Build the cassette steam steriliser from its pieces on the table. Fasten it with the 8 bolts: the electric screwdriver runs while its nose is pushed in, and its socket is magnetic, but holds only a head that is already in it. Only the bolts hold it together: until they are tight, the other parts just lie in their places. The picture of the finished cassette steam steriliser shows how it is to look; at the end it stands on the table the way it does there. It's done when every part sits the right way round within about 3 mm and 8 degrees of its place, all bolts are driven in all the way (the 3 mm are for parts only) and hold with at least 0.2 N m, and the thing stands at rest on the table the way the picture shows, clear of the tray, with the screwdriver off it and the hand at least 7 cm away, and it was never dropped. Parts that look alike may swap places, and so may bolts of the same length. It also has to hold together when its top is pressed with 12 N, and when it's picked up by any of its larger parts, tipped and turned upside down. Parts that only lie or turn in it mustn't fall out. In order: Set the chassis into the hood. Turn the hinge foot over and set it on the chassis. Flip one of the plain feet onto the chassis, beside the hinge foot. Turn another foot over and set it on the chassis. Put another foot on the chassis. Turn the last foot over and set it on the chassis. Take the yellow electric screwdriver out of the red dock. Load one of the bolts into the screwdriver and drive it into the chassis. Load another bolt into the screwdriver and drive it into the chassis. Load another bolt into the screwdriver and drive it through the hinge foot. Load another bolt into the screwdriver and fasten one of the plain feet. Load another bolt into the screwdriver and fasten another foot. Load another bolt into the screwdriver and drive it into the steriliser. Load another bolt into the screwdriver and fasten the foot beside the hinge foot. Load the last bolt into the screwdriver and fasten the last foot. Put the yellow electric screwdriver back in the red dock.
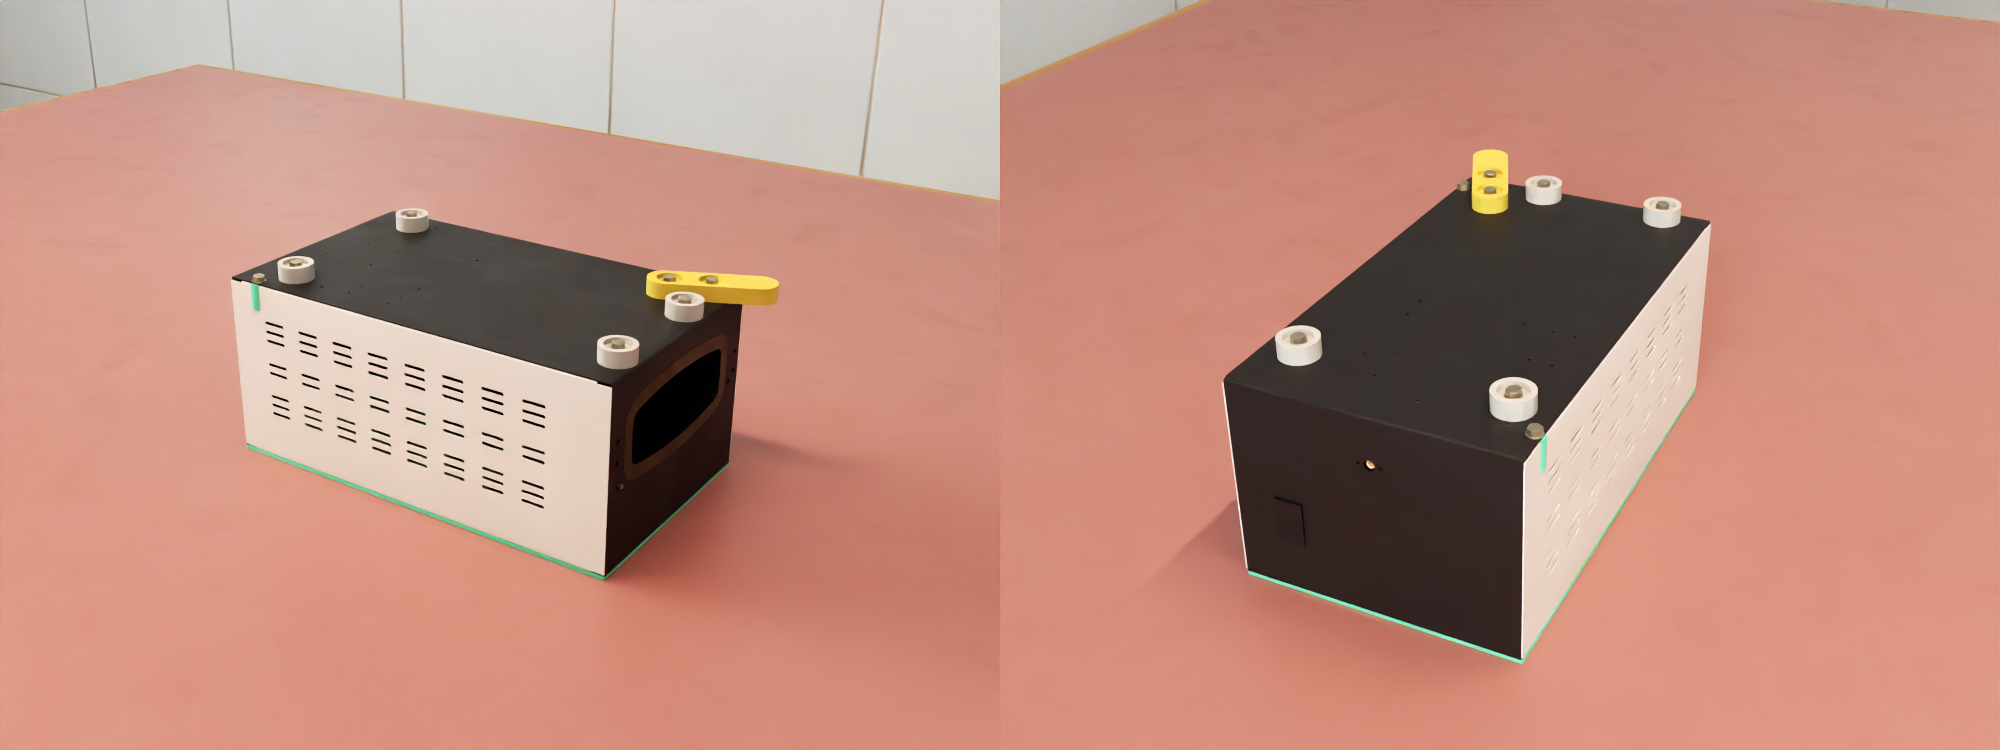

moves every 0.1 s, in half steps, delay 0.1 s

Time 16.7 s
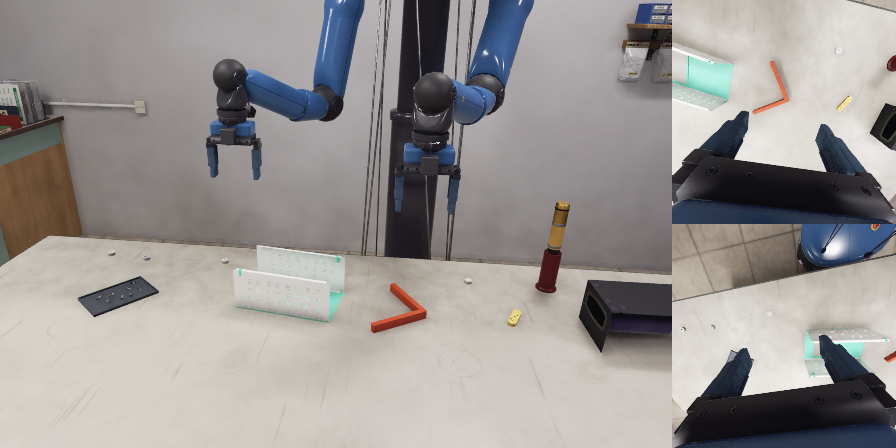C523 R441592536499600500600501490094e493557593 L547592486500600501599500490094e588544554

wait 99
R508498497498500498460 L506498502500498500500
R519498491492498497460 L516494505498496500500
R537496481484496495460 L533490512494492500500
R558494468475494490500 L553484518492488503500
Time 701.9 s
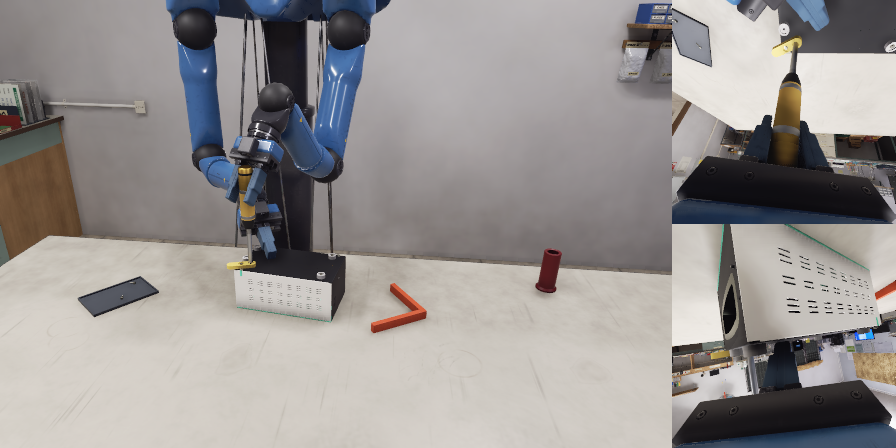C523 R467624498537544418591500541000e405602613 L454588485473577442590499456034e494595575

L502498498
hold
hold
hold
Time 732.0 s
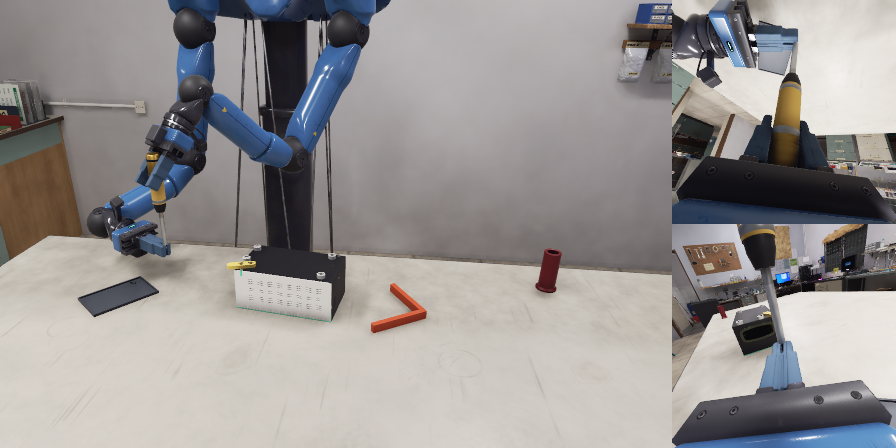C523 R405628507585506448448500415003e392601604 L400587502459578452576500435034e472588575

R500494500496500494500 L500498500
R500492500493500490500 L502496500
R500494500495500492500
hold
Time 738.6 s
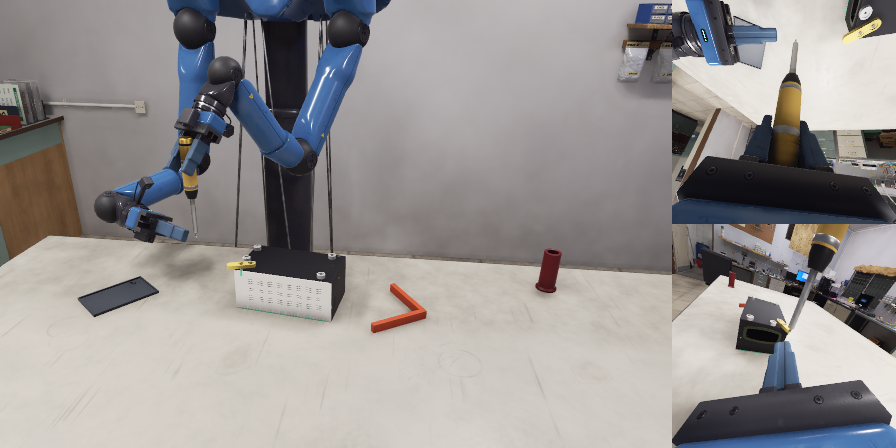C523 R418617507590514458472445422000e395601605 L424577496465578448583500444034e479589571

R574484501436478555500 L595510475500486500500
R578492501436480555500 L587512478500486500500
R580500498436480555500 L567514485498490500500
R580504498436478555500 L544516493500494500500
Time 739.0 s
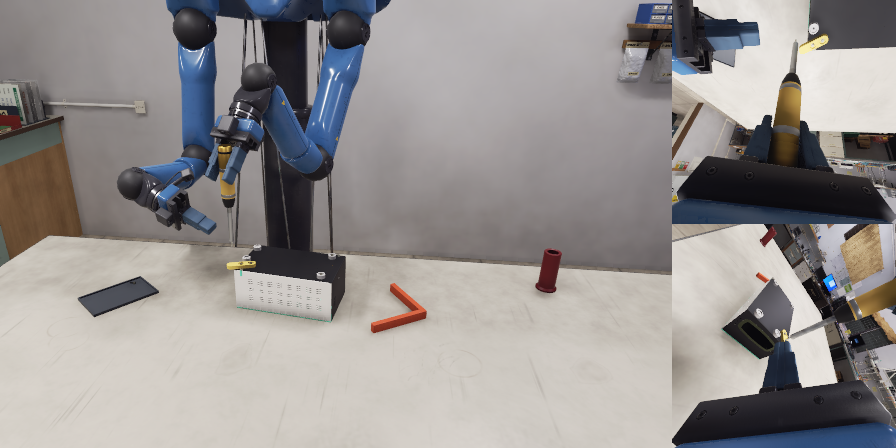C523 R435613507586534461516411458000e399602608 L445580491470578444589500454034e488593572

R578504497434478557500 L520514497500496500500
R576506495434480557500 L504510498
R574506495436480555500 L500506500
R572506495436480555500
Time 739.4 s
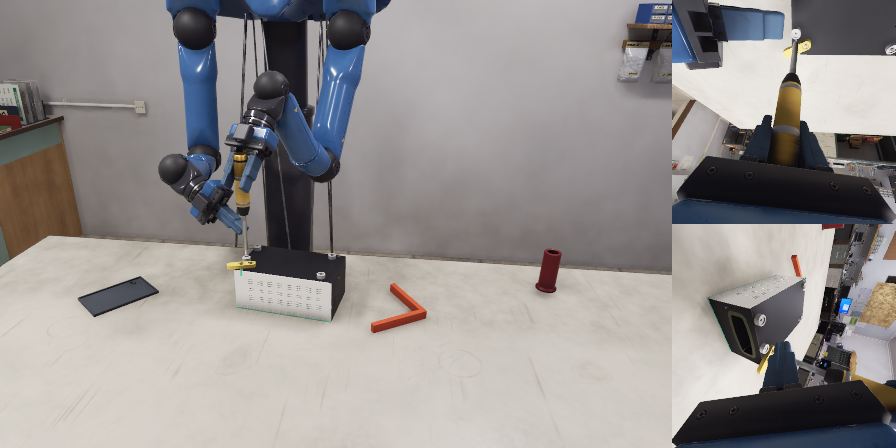C523 R453614506574548453558419510000e402602611 L450583490472577443590500456034e492594575

R574508495436480555500
R576512495436480555500
R568514493443482550500
R558516492453484541500
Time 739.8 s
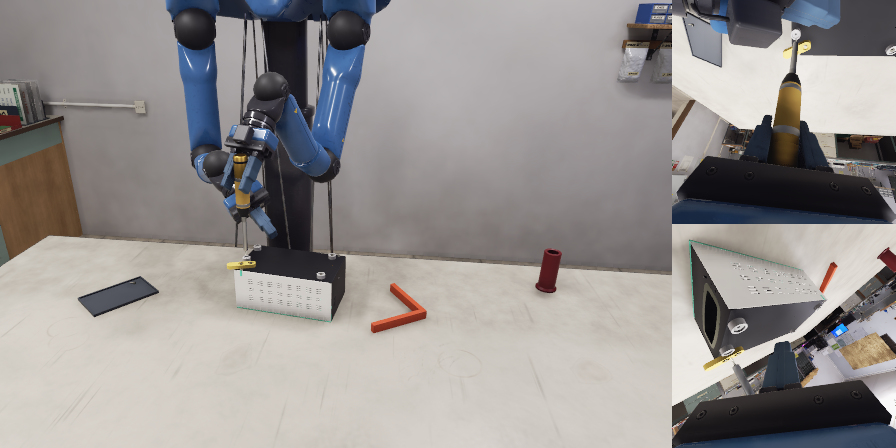C523 R470616505561550439579466551000e404602613 L451584490472577443590500456034e492595575

R543520489468490528500
R531522488483494515500
R519518491
R508512493498500500500
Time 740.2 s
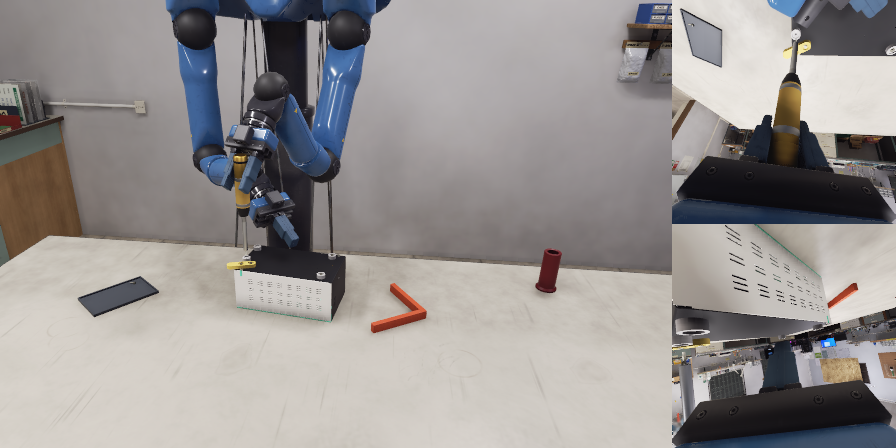C523 R480620503556547431578500563000e406602610 L451584490472577443590500456034e492595575

R502506496
hold
R500500500
hold
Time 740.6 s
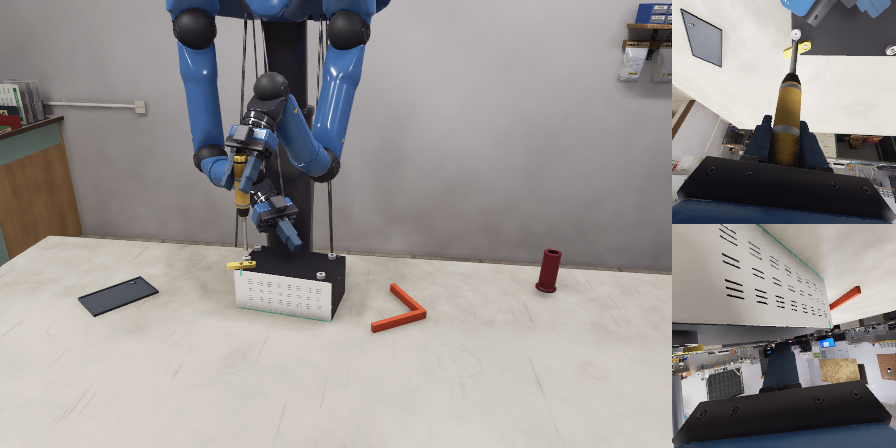C523 R481621502556546431578501563000e407602610 L450584490472577443590500456034e492595575

hold
hold
hold
hold
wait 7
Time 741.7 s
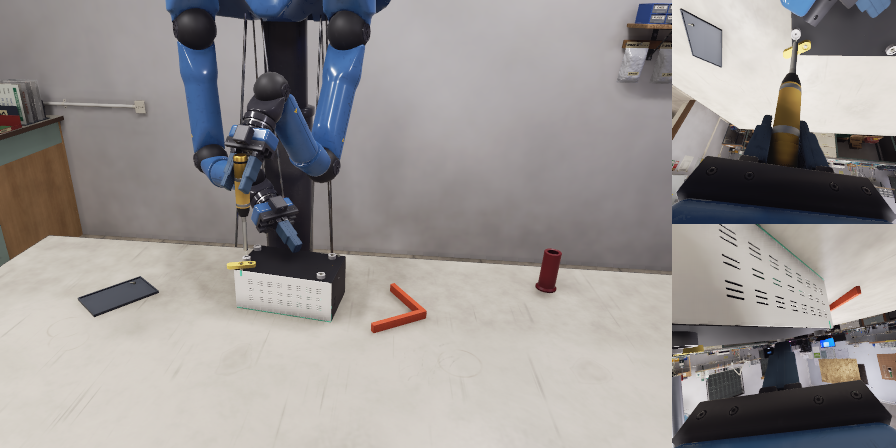C523 R481622502556546431578501563000e407602609 L450584490472577443590500456034e492595575

hold
R500506500
R500514500
R500516502
R500516502
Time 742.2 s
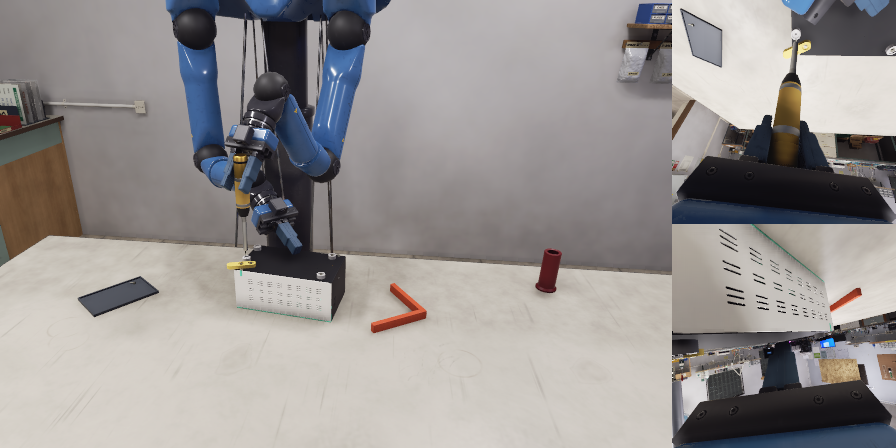C523 R481623501556546431578501563000e407602609 L450584490472577443590500456034e492595575

R500514500
R500518500
R500520502
hold
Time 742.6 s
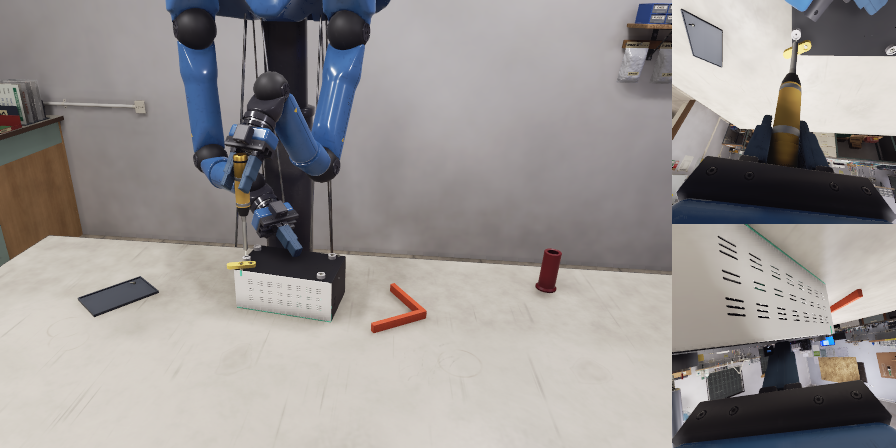C523 R481624501556544430578501563000e407602610 L450584490472577443590500456034e492595575

hold
hold
hold
hold
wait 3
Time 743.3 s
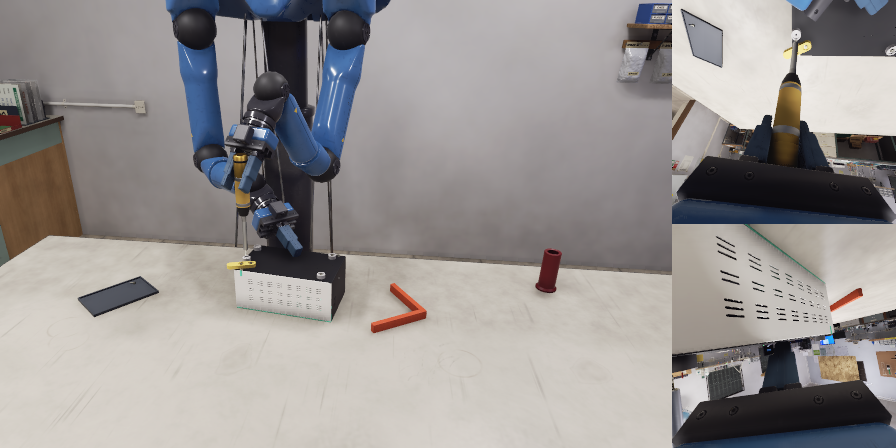C523 R482624501556544430578501563000e407602610 L450584490472577443590500456034e492595575

hold
hold
hold
hold
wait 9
